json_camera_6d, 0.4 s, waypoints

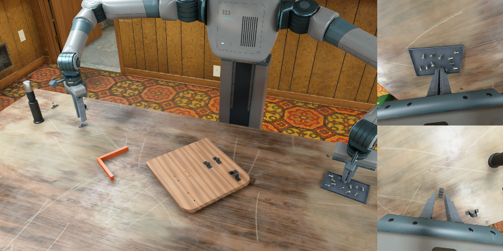R -472 -40 1484, 2 82 57, -61 -44 65, 30. L 560 185 1193, 15 62 77, -89 -25 38, 3. Base. Camera 857, -1 -82 -57
{"right": {"position": [-0.472, -0.040, 1.484], "rotation": [-0.789, 0.361, -0.498, -0.615, -0.442, 0.653], "gripper": 0.030}, "left": {"position": [0.560, 0.185, 1.193], "rotation": [-0.428, 0.746, -0.511, -0.891, -0.252, 0.378], "gripper": 0.003}, "base": [0.000, 0.000, 0.000]}

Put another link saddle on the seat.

{"right": {"position": [-0.475, -0.009, 1.507], "rotation": [-0.788, 0.362, -0.498, -0.615, -0.442, 0.653], "gripper": 0.030}, "left": {"position": [0.560, 0.186, 1.194], "rotation": [-0.428, 0.745, -0.512, -0.891, -0.252, 0.378], "gripper": 0.000}, "base": [0.000, 0.000, 0.000]}
